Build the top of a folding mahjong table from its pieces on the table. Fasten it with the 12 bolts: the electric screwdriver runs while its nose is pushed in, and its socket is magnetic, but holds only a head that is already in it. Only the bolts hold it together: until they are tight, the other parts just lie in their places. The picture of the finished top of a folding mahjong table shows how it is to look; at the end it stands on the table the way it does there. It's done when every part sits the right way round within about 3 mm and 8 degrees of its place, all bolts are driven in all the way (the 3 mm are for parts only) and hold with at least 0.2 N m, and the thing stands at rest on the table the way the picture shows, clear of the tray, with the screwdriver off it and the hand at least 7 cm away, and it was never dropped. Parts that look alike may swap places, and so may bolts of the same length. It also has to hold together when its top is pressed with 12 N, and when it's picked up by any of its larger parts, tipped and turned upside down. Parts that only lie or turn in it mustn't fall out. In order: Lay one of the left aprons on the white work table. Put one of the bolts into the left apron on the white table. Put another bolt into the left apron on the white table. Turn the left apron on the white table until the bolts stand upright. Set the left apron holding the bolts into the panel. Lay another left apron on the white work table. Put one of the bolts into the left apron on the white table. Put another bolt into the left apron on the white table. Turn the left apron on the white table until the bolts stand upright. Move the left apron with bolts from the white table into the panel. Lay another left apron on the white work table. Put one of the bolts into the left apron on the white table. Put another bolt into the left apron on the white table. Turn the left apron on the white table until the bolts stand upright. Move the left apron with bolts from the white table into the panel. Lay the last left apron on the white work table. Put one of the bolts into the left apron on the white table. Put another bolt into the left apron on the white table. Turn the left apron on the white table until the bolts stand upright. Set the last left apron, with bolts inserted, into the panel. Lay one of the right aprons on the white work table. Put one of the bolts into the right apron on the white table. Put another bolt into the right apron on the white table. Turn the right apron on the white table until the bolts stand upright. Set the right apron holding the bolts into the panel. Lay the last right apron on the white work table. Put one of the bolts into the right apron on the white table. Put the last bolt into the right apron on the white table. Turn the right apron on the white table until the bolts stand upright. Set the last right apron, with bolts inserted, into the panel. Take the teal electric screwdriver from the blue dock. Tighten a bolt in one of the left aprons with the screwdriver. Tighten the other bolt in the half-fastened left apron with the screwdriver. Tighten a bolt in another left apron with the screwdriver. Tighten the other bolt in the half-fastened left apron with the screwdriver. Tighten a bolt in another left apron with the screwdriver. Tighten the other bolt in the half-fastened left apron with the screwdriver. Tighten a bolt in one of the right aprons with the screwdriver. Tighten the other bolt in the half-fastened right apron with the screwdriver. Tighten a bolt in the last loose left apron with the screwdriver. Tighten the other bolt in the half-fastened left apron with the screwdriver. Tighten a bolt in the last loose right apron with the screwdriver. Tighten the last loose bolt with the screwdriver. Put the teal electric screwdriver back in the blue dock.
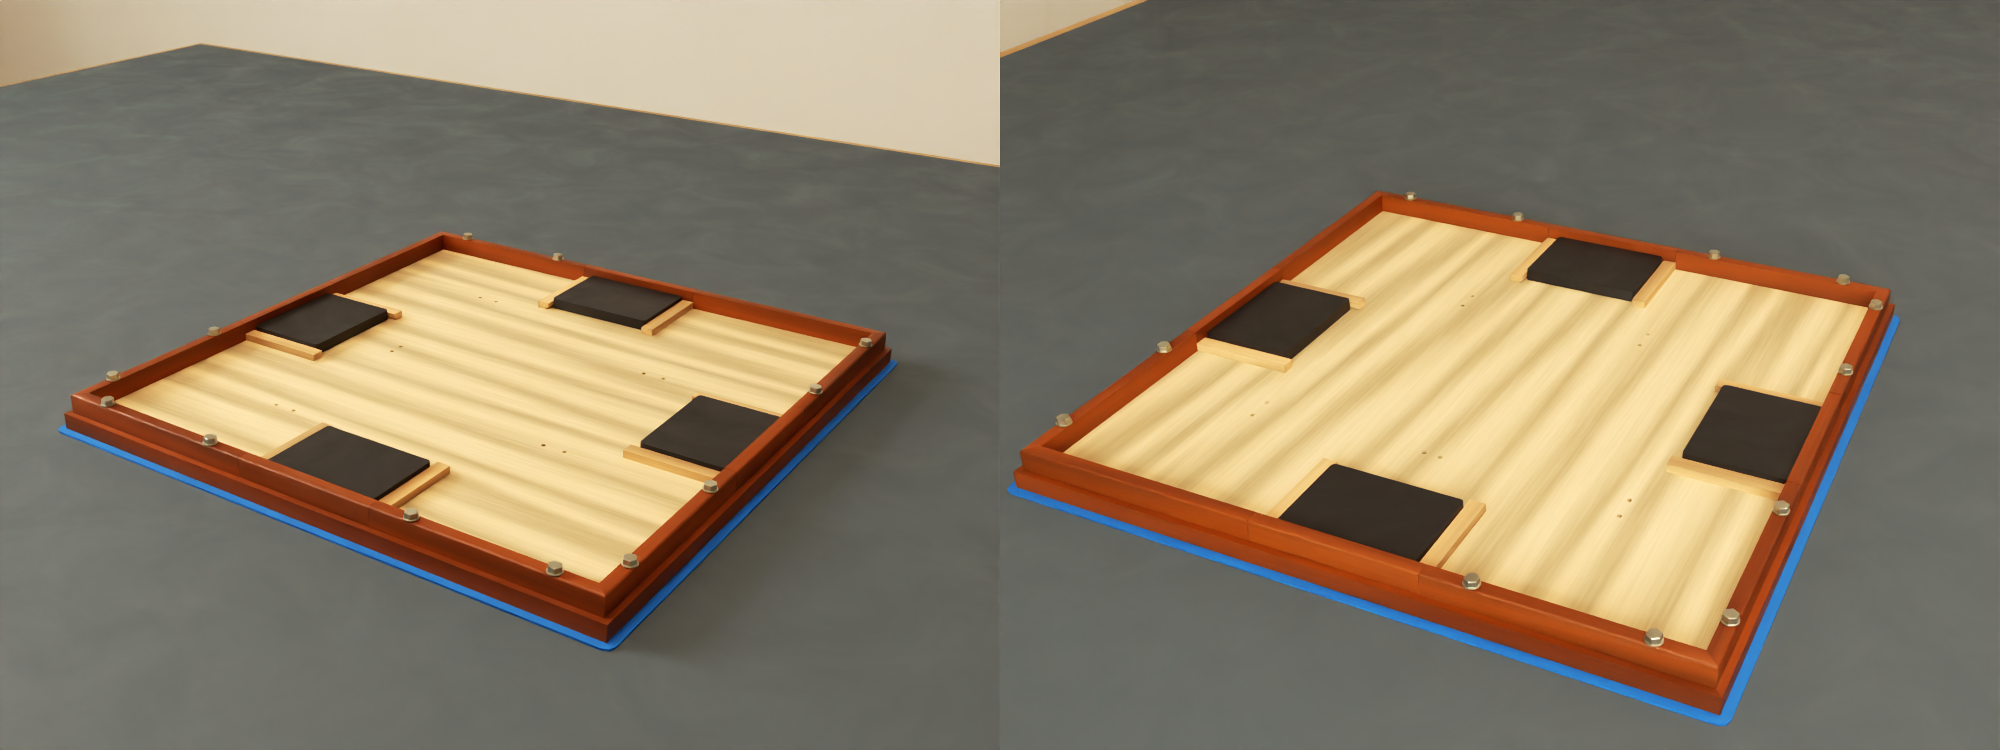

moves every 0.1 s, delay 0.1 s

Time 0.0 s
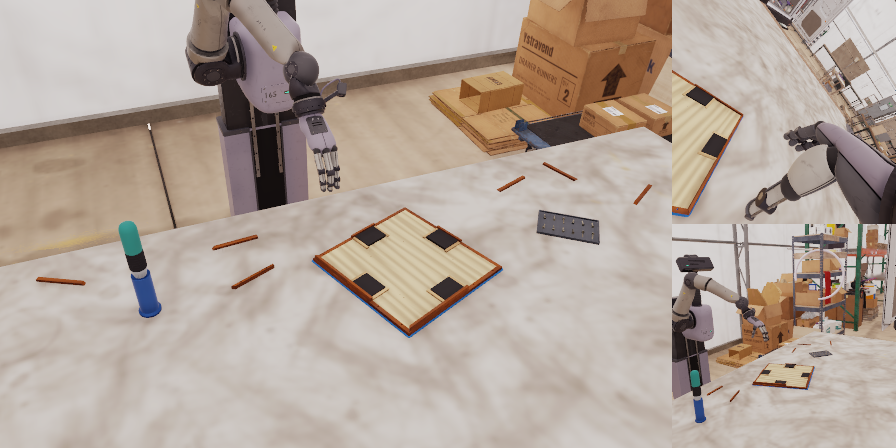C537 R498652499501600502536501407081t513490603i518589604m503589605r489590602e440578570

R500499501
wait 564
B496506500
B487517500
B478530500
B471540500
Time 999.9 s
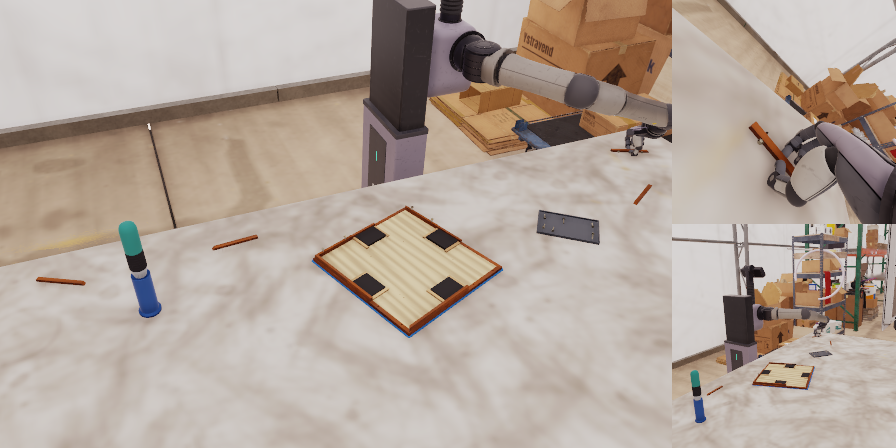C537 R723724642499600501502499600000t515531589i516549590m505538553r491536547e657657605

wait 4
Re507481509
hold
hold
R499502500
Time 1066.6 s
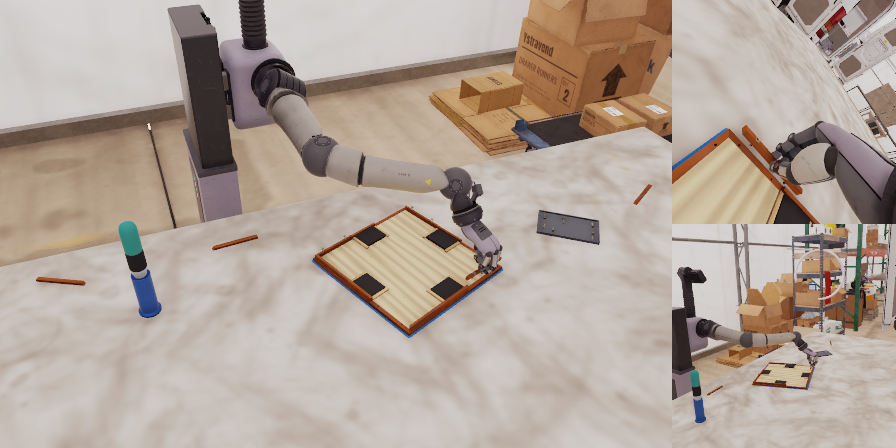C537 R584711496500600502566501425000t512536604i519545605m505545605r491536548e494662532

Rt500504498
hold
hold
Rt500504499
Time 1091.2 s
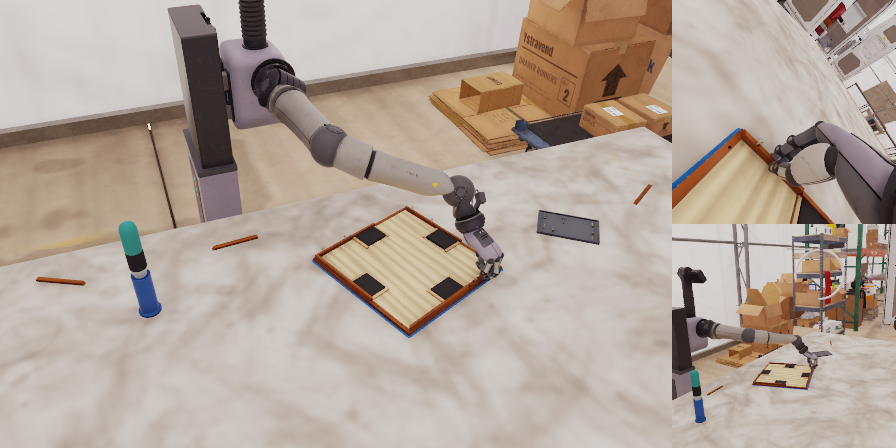C537 R586717498500600501565501424000t513535604i520543605m506544605r492535548e498657533

R498499501
R498499501500498500500
hold
hold
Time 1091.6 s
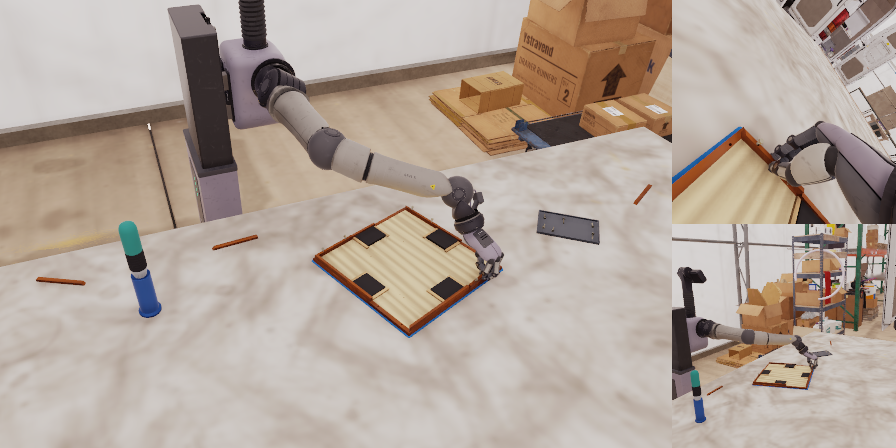C537 R586717498500600501568501426000t513535604i520543605m506544604r492535548e497658533

hold
hold
hold
hold
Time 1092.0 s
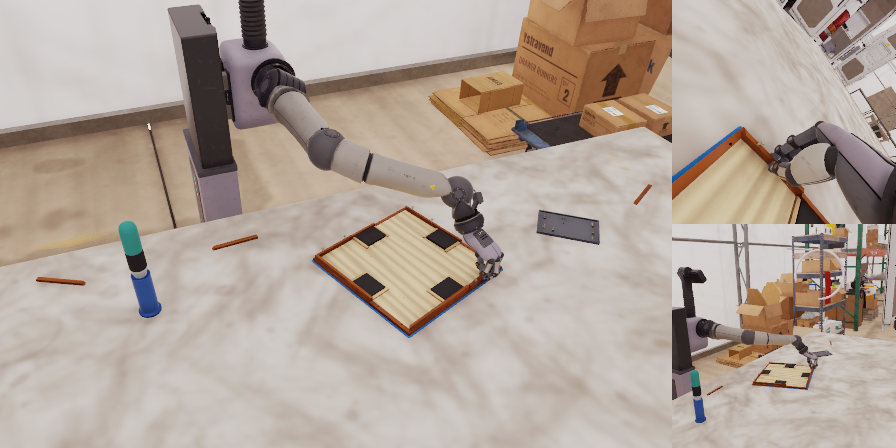C537 R586717498500600501568501427000t513535604i520543605m506544604r492535548e497658533

hold
hold
hold
hold
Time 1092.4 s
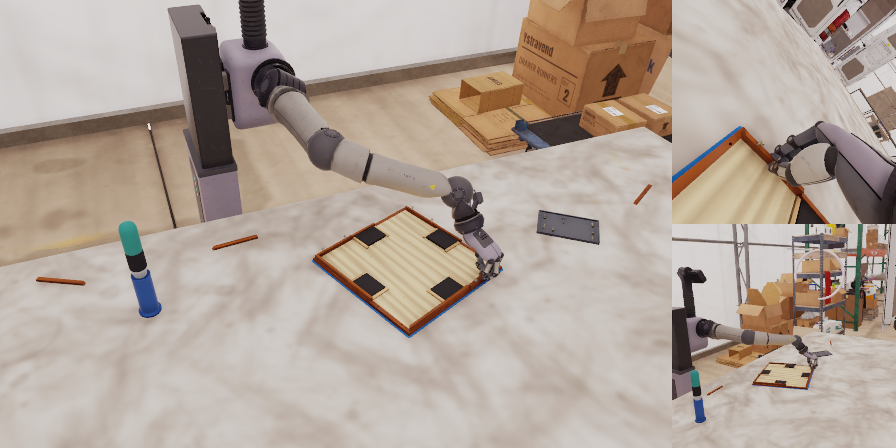C537 R586717498500600501568501427000t513535604i520543605m506544604r492535548e497658533

hold
hold
hold
hold
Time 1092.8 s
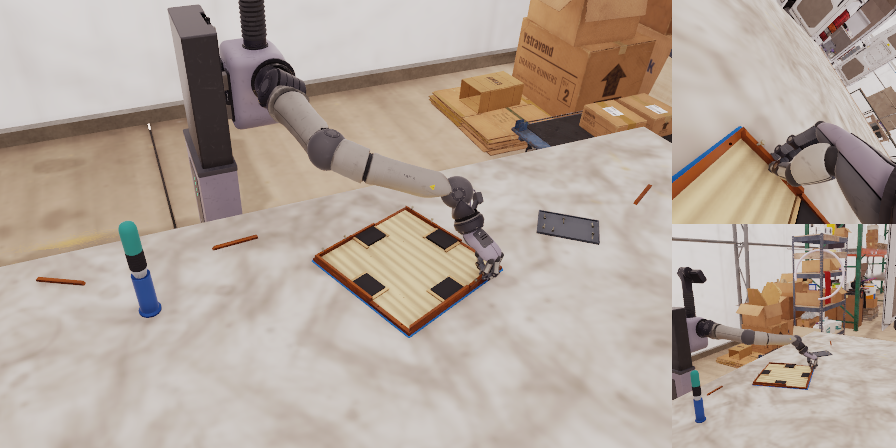C537 R586717498500600501568501427000t513535604i520543605m506544604r492535548e497658533

hold
hold
hold
hold
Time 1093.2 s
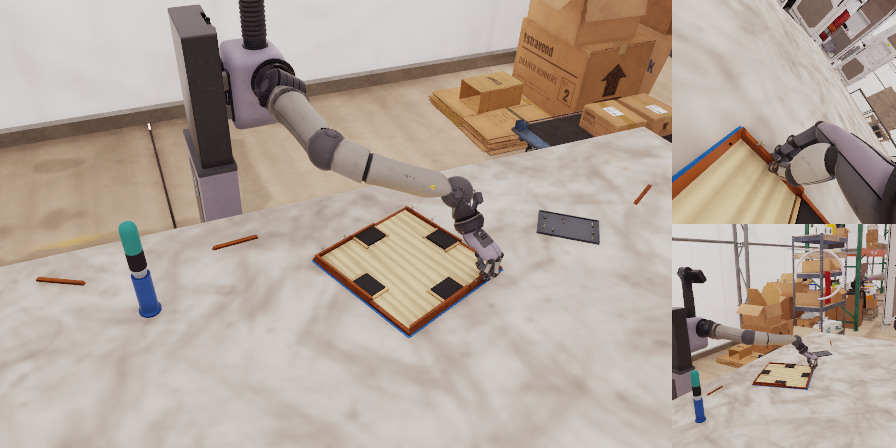C537 R586717498500600501568501427000t513535604i520543605m506544604r492535548e497658533

hold
Rm499496498
hold
hold
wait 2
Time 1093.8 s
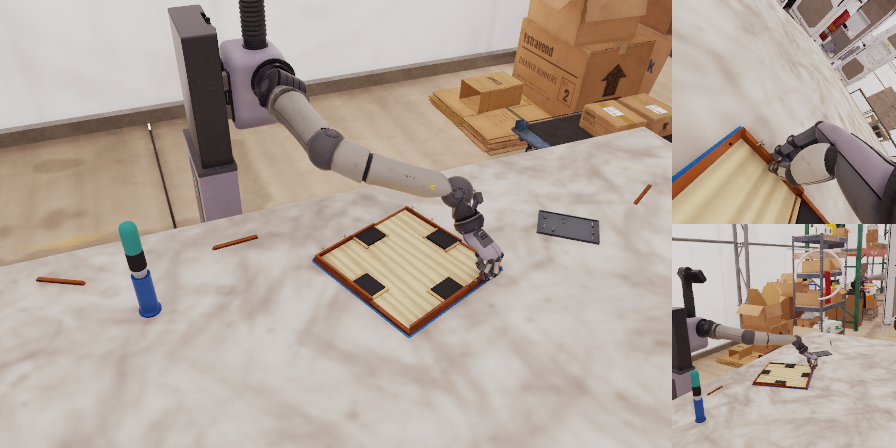C537 R586717498500600501568501427000t513535604i520543605m505544604r492535548e497658533

Rt500506498m500498499
hold
hold
hold
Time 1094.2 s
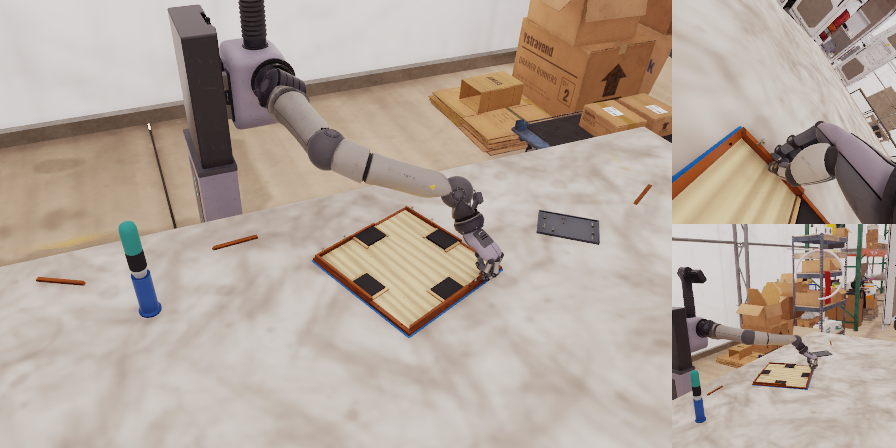C537 R586717498500600501568501427000t513535604i520543605m505544604r492535548e497658533

hold
hold
hold
hold
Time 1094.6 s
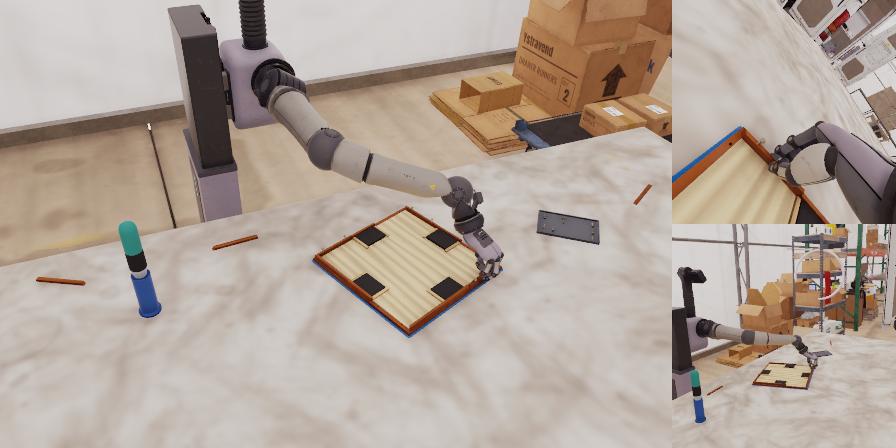C537 R586717498500600501568501427000t513535604i520543605m505544604r492535548e497658533

hold
hold
R499499500
R499499500500502500500
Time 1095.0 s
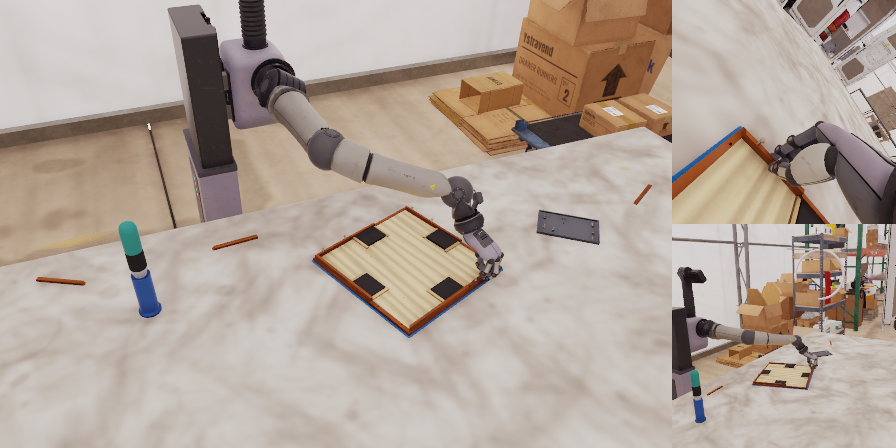C537 R586717498500600501568501427000t513535604i520543605m505544604r492535548e497658533

R499499499500503500500t500503499i499498499m500499499
Rt500501500i500499500m500499500
Rt500499500i500501500m500501500
Rt500497500i500502500m500503500
